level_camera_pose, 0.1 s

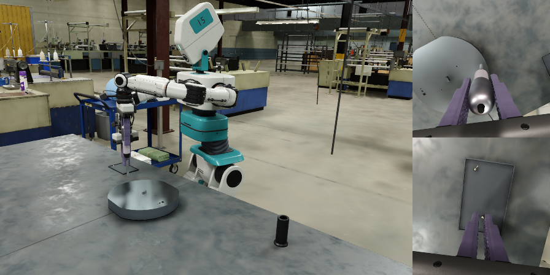R -402 606 1646, -1 100 2, 70 0 71, 10. L -331 404 1365, 0 100 0, -42 0 91, 36. Base. Camera 1409, 1 27 96, 100 -3 0
R399651661499600502570500571010 L417601591500600500458500591036 B500500500

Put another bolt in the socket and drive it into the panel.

R400651661499600503591500541010 L417601591500600500458500591000
